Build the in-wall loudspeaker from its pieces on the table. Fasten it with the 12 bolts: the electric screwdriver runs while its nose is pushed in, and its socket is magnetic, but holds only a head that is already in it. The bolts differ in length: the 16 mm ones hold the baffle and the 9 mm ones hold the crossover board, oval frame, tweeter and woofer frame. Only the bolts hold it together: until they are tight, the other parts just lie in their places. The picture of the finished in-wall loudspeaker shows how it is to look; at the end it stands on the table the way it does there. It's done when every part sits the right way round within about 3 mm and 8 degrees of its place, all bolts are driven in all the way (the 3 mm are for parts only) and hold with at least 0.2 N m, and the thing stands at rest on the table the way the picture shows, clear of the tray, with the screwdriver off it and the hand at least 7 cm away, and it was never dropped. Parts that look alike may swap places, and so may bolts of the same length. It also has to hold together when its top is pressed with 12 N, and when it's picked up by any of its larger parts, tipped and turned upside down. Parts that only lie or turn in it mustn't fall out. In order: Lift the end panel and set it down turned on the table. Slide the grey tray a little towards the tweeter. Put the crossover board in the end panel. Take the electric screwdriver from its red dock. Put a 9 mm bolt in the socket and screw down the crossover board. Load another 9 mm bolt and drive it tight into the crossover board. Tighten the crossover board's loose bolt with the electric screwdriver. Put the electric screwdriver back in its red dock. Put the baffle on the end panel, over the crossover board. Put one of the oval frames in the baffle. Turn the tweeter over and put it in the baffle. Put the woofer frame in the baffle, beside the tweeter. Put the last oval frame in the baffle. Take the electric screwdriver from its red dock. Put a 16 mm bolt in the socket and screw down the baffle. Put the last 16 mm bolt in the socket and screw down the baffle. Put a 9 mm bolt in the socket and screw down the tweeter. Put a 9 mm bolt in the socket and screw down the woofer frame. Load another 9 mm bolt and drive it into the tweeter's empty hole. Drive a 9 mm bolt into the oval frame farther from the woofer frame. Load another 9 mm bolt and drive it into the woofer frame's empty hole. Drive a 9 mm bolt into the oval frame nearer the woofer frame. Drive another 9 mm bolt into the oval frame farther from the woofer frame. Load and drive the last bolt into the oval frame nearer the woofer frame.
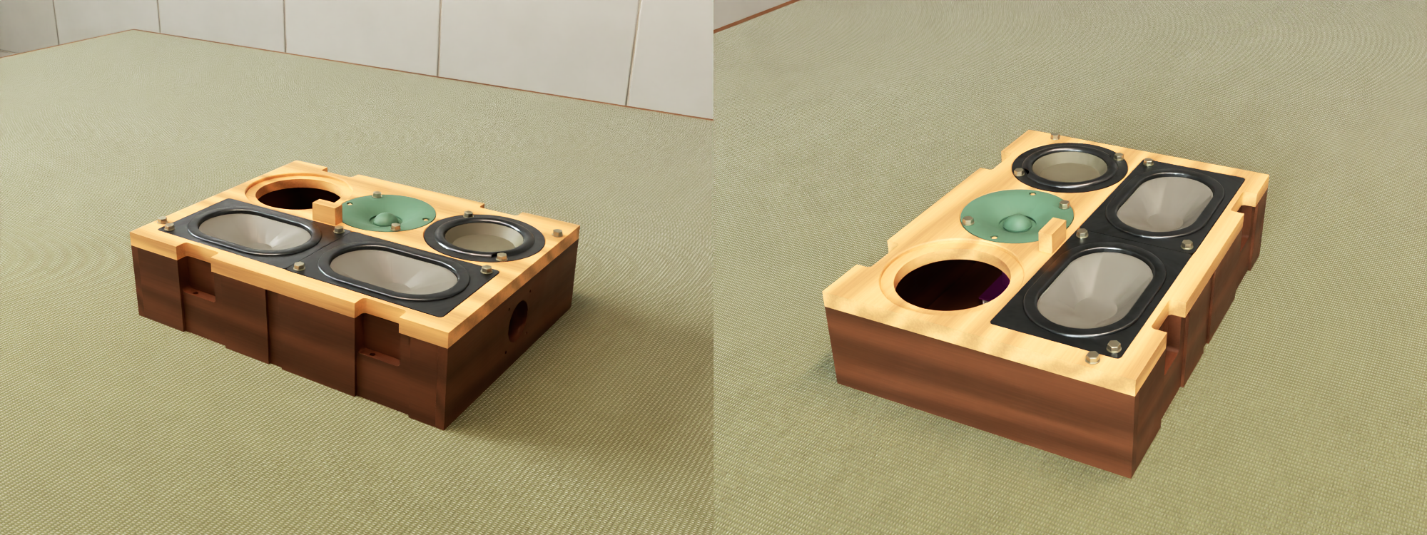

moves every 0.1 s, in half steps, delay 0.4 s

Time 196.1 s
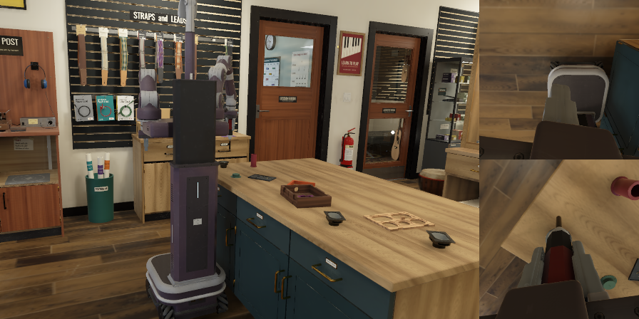C511 R485579905500600499597500476032e474469859 L349613868500600500596500527000e359496833

hold
hold
hold
hold
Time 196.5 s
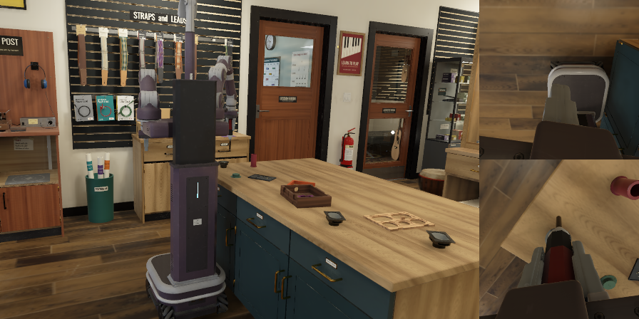C511 R485579905500600499597500476032e474470860 L349613868500600500596500527000e359496834

R499490498
R501474497
R509462495500504500500
R533466493500510500500
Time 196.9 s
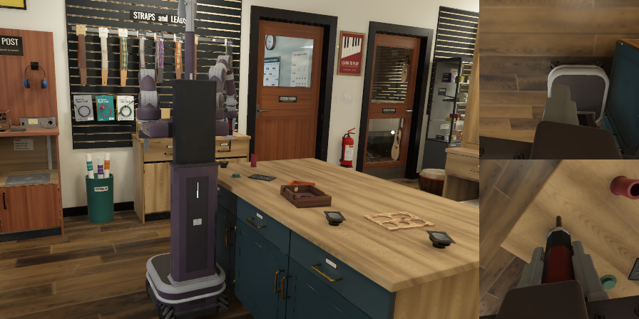C511 R485579904500600499597500476032e474470860 L349613868500600500596500527000e359496834

R560476490500518500500
R583488489500524500500
R595494489502528499500
R601496487501528497500
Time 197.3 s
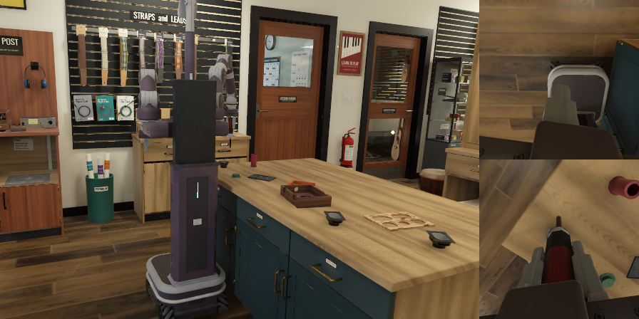C511 R486576904500600499597500475032e474468858 L349613868500600500596500527000e359496834

R601494487501526497500
R599494485499526498500
R588502487499522498500
R562520489501516497500
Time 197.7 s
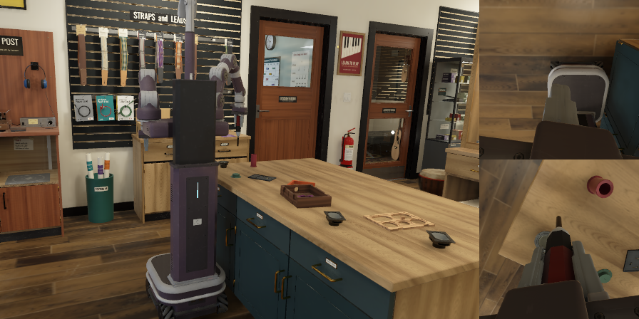C511 R501573903499600500592501460032e482468856 L349613868500600500596500527000e359496834

R538536493
R515536495500504500500
R503524497500502500500
R499510496
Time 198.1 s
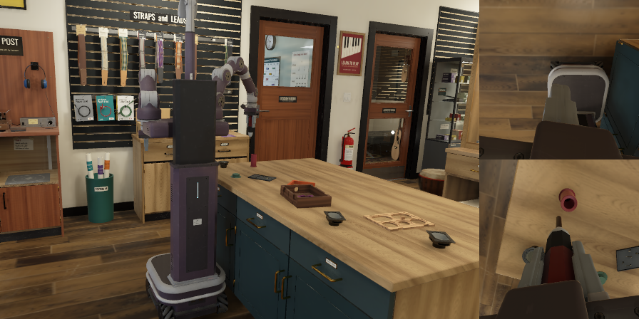C511 R522573900499600500583501444032e492472856 L349613868500600500596500527000e359496834

hold
hold
hold
hold
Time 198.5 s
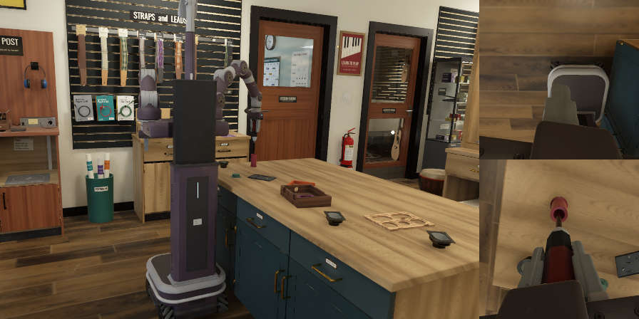C511 R527581900499600500580501441032e497476858 L349613868500600500596500527000e359496834

R497496499
hold
hold
hold
hold
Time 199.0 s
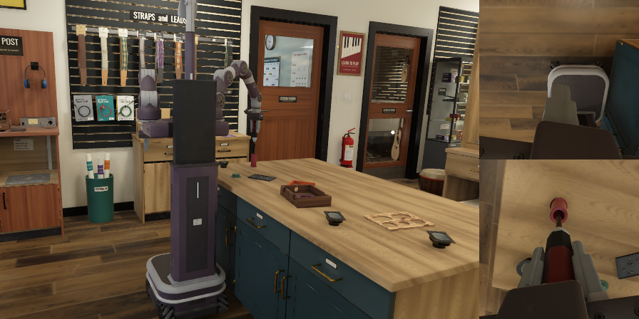C511 R527581900499600500581500441032e497477858 L349613868500600500596500527000e359496834

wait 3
R499506496
R501520496499500498500
R501534496
R499542498
R499546498502500499500
R499548498
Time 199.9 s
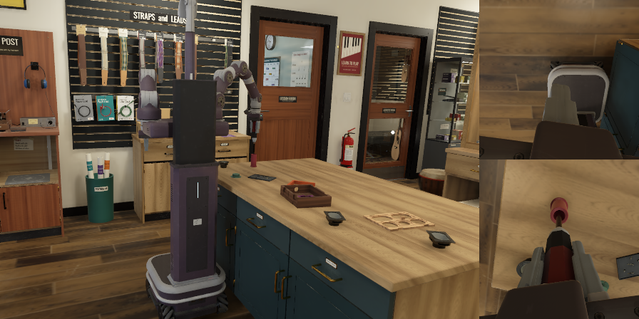C511 R527583900500600500581500441032e497477858 L349613868500600500596500527000e359496834

R499544496
R499538496
R499534496
R499534498
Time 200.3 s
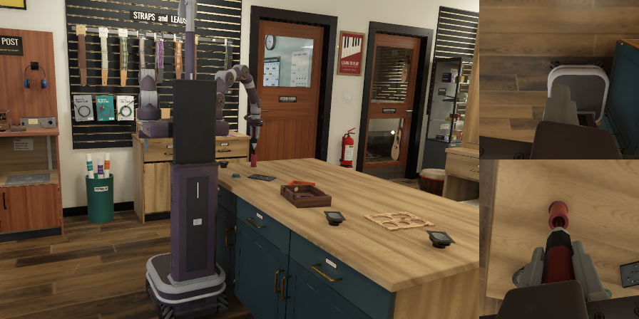C511 R527593900500600500581500441032e499482862 L349613868500600500596500527000e359496834

R499528498
R499520496
R499508496
R499500498
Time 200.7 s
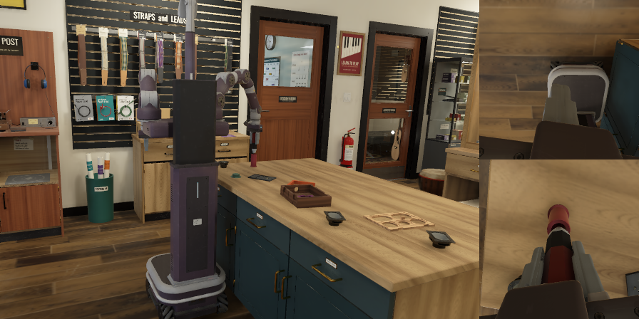C511 R527602900500600500581500441032e501489864 L349613868500600500596500527000e359496834

hold
hold
hold
hold
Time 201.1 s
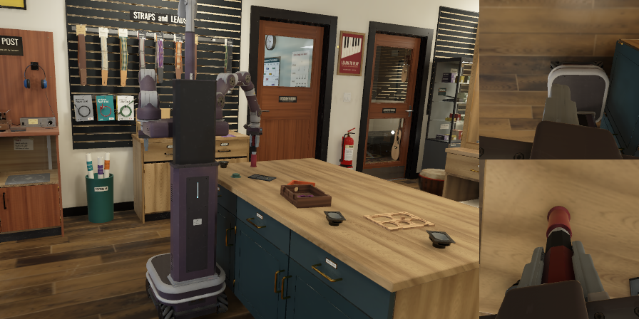C511 R527606900500600500581500441032e502492866 L349613868500600500596500527000e359496834

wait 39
R499500498502500499527
hold
hold
hold
hold
hold
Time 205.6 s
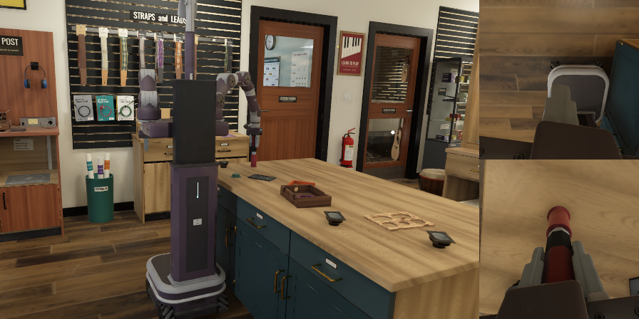C511 R527606900500600500581500441040e502493866 L349613868500600500596500527000e359496834

R499488498
R499472498
R499452498
R499436496
R499424496
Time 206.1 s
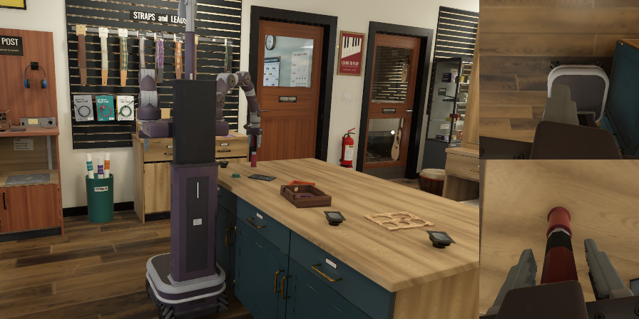C511 R527606900500600500581500441059e502493866 L349613868500600500596500527000e359496834

R499412496
R499418496
R502436495498502501500
R518460483498508501468
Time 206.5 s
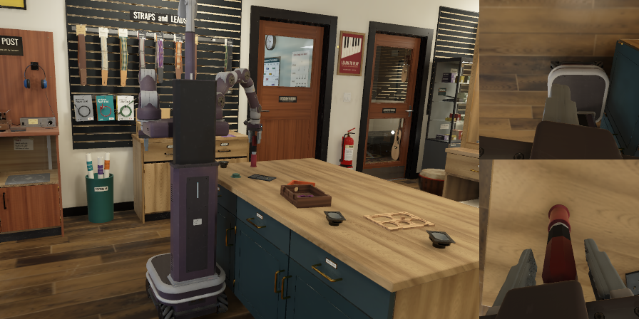C511 R527598900501600501581500441059e500486863 L349613868500600500596500527000e359496834

R542478469498518501500
R562492453500526500500
R574496445500532500500
R580498439500536500500
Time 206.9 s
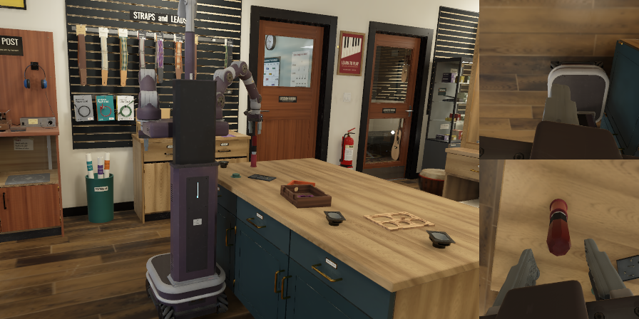C511 R527582899501600501580500440059e497477858 L349613868500600500596500527000e359496834

R584498437500536500500
R580508439500536500500
R579522439499534498500
R570544444499530498500
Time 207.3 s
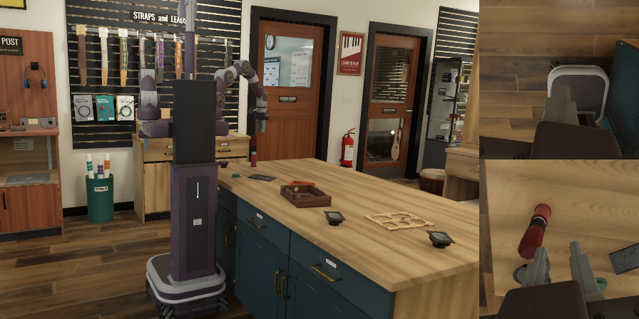C511 R538580891500600500569500428027e502476853 L349613868500600500596500527000e359496834

R560564454499524498500
R543582466499518498500
R528594476499510498500
R514598485499506498500
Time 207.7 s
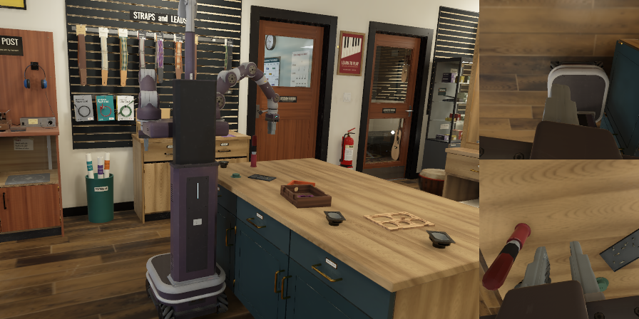C511 R555582879499600500548501412027e512480847 L349613868500600500596500527000e359496834

R504598492
R497588497
R496574499
R498556501
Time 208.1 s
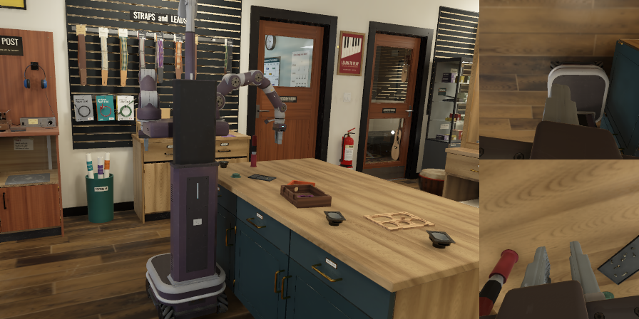C511 R565598871499600500536500407027e522493846 L349613868500600500596500527000e359496834

R498540501
R497524499
hold
R499500498
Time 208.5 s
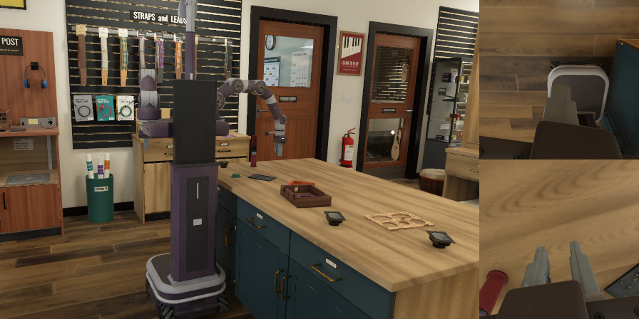C511 R566616871499600499534500406027e526506848 L349613868500600500596500527000e359496834

hold
hold
hold
B497500500
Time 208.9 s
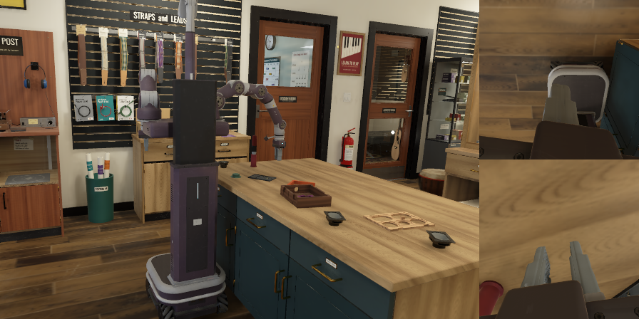C511 R566623871500600499535500406027e527511849 L349613868500600500596500527000e359496834

B492500500
B486500500
B481500500
B477500500
B472500500
B467500500
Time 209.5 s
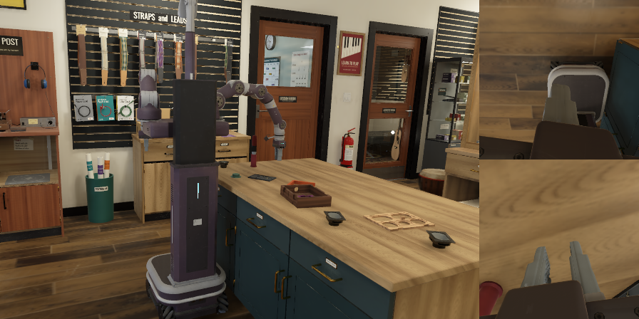C511 R566623870500600499535499406027e528511848 L350614867500600500596500527000e360496832

B462500500
B459500500
B454500500
B450500500
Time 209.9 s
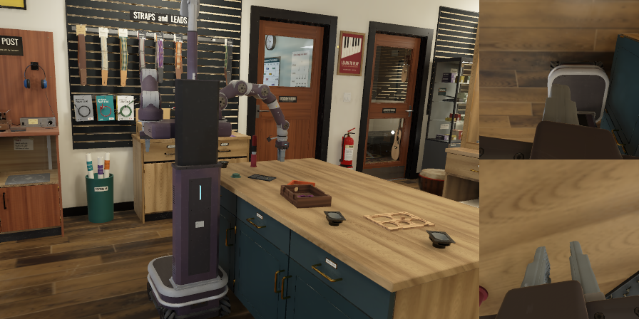C511 R570622863500600500535500406027e532511839 L353613860500600500596500527000e364496824

B446500500
B443500500
B439500500
B436500501
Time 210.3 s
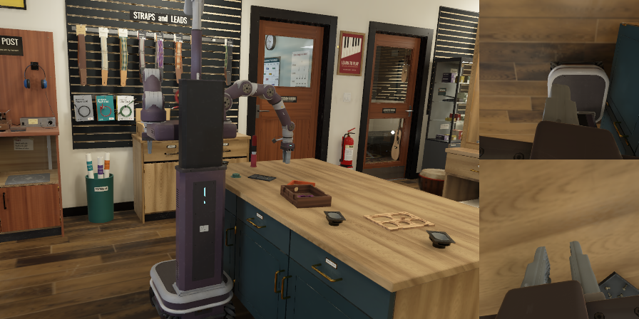C511 R577622848500600500535500406027e540511824 L360613845500600500596500527000e371496809

B433500501
B431501500
B429501500
B427500500
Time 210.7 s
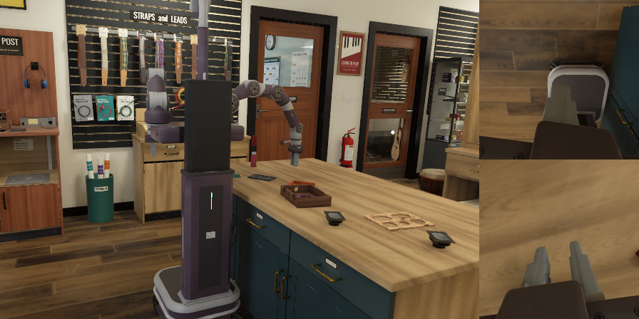C511 R588622825500600500535500406027e550511803 L372613822500600500596500527000e382496788

B425500500
B424500500
B423500500
B422500500
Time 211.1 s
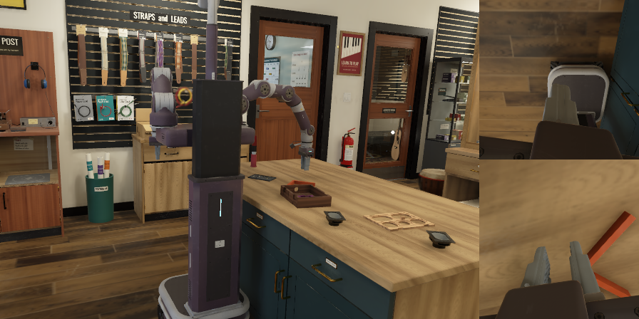C511 R599623802500600500535500406027e562511777 L383613799500600500596500527000e394496762

B421500500
B421500500
B422500500
B423500500
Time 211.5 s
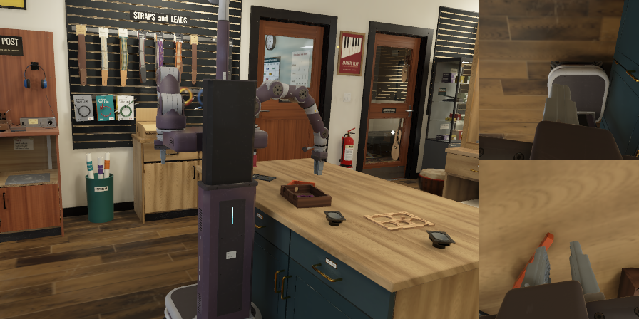C511 R615622771500600500535500406027e576511749 L398613767500600500596500527000e408496733

B424500501
B425500501
B427501500
B427501500
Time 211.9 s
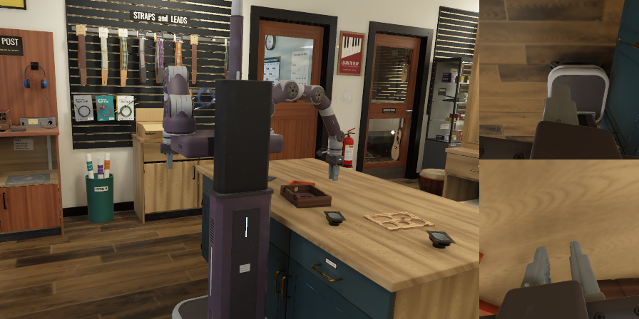C511 R629622741500600500535500406027e591511719 L413613738500600500596500527000e422496704

B431500500
B433500500
B436500500
B439500500
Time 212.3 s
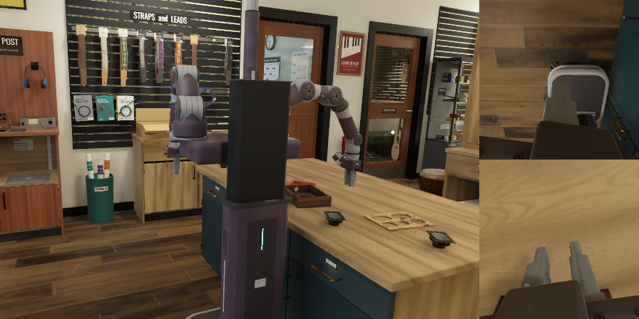C511 R643623713500600500535500406027e605511691 L426613710500600500596500527000e436496675

B443500500
B446500500
B449500500
B453500500
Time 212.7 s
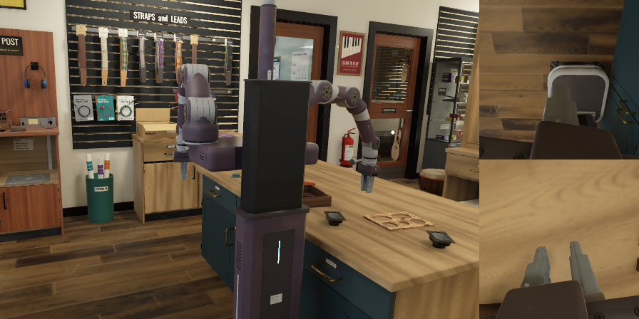C511 R655623688500600500535500406027e617511666 L439613684500600500596500527000e449496650

B458500500
B462500500
B467500500
B471500500
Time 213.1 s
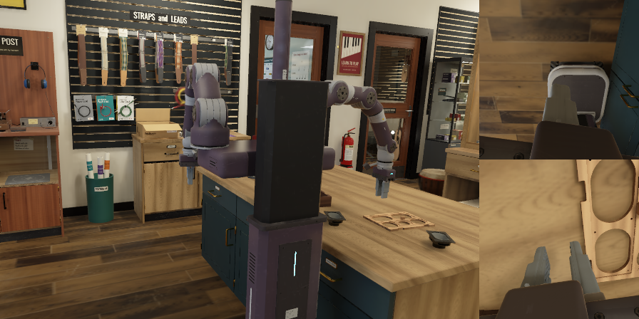C511 R665622667500600500535500406027e627511645 L449613663500600500596500527000e459496629

B477500500
B481500500
B486500500
B491500500
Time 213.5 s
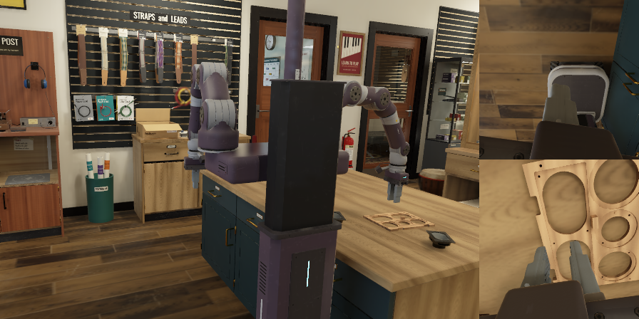C511 R673622652500600500535500406027e634511630 L456613649500600500596500527000e466496615

hold
hold
hold
hold
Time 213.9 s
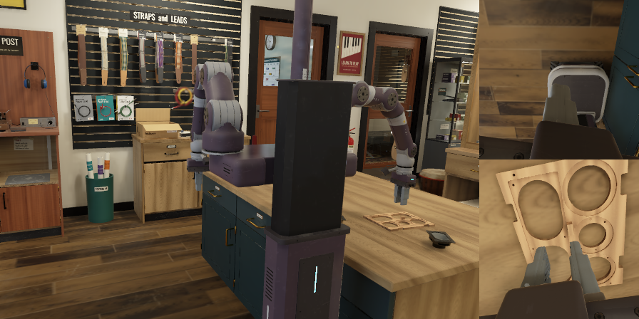C511 R676622645500600500535500406027e638511623 L460613641500600500596500527000e470496607

hold
hold
hold
hold
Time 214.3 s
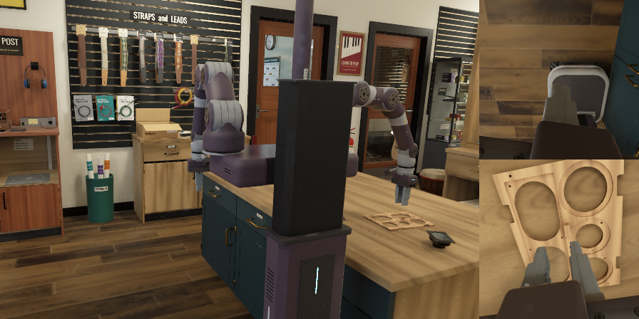C511 R677623644500600500535500406027e638511622 L460613641500600500596500527000e470496607

hold
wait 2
R501502496
R502512489
R505524484
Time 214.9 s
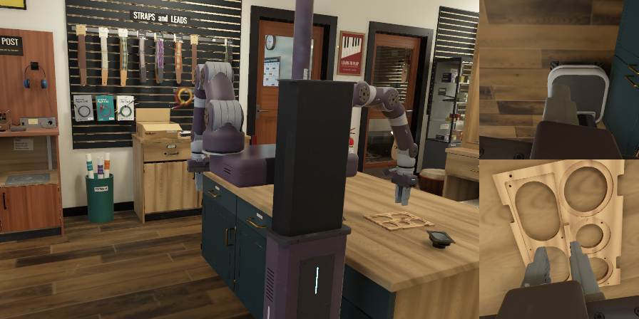C511 R677622644500600500535500406027e638511622 L460613641500600500596500527000e470496607

R507536483
R506536487502502499500
R501530491
R501518496
R499508498
